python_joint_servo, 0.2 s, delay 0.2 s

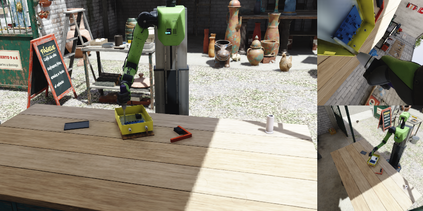R joints -1 20 98 -21 -73, 585 -331 956, 74 -66 -14, 63 75 -18, 0, tips 36 65 102, 20 35 72, 5 34 71, -9 30 67. Torso joints 791. Base. Camera 2279 -60 1590, -93 -2 -37, -1 100 -3
arm.servo_j([-0.022, 0.344, 1.716, -0.365, -1.280])
arm.gripper.move(0.000)
arm.move_thumb(0.036, 0.065, 0.102)
arm.move_index(0.020, 0.035, 0.072)
arm.move_middle(0.005, 0.034, 0.071)
arm.move_ring(-0.009, 0.030, 0.067)
torso.move(0.791)
base.move(0.000, 0.000, 0.000)

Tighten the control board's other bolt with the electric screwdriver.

arm.servo_j([-0.018, 0.343, 1.702, -0.364, -1.275])
arm.move_thumb(0.034, 0.072, 0.098)
arm.move_index(0.022, 0.045, 0.054)
arm.move_middle(0.006, 0.042, 0.055)
arm.move_ring(-0.010, 0.042, 0.051)
